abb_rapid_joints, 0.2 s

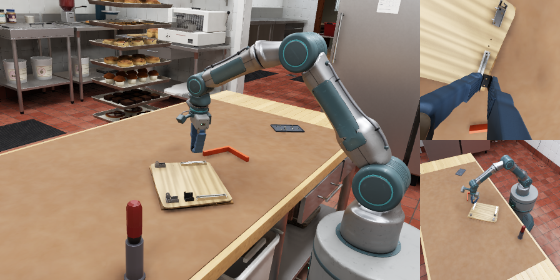R joints 0 36 83 -5 54 127, 677 -25 75, 10 -8 -99, 81 -57 12, 17. Torso joints 6. Base. Camera -102 1007 609, 53 -77 -36, -81 -59 7
MoveAbsJ [0.5,36.3,83.5,-5.0,54.0,127.4], vmax, fine, tool0;
g_MoveTo 17.0;
Set_torso [6.2];
Set_base [0.0,0.0,0.0];

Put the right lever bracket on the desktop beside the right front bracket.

MoveAbsJ [-3.5,40.2,76.9,-5.4,57.2,132.9], vmax, fine, tool0;
g_MoveTo 11.1;
